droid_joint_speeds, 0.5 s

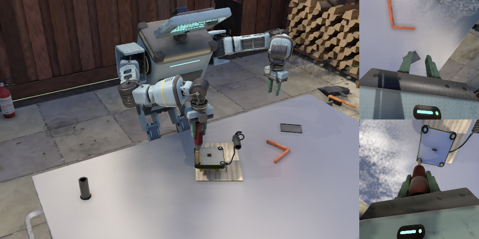R joints 117 27 -77 76 87 -104 -127, 593 -174 259, 0 -1 -100, 8 100 -1, 36. L joints 134 62 -95 108 -79 97 -35, 467 331 272, 0 0 -100, -99 -15 0, 34. Torso joints 411. Base. Camera 1788 -901 1170, -75 40 -52, 47 88 0

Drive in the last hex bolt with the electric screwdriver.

[0.00, 0.00, 0.00, 0.00, 0.00, 0.00, 0.00, 0.99, 0.00, 0.00, 0.00, 0.00, 0.00, 0.00, 0.00, 0.69, 0.000, 0.000, 0.000, 0.000]
